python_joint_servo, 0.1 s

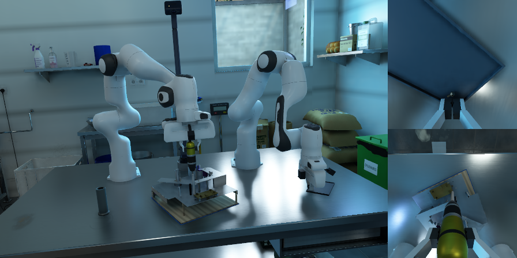R joints 23 12 14 113 -5 53 40, 548 -4 274, 5 1 -100, 0 -100 -1, 35. L joints -39 25 12 144 -23 12 -101, 470 535 21, 0 0 -100, 100 -7 0, 2. Camera 1630 -83 572, -98 9 -20, 10 99 -6
right.servo_j([0.406, 0.208, 0.241, 1.972, -0.090, 0.927, 0.692])
right.gripper.move(0.035)
left.servo_j([-0.683, 0.432, 0.202, 2.517, -0.393, 0.216, -1.761])
left.gripper.move(0.002)

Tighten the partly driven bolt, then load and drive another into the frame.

right.servo_j([0.411, 0.207, 0.239, 1.969, -0.104, 0.931, 0.703])
right.gripper.move(0.024)
left.servo_j([-0.692, 0.438, 0.201, 2.509, -0.394, 0.219, -1.770])
left.gripper.move(0.006)
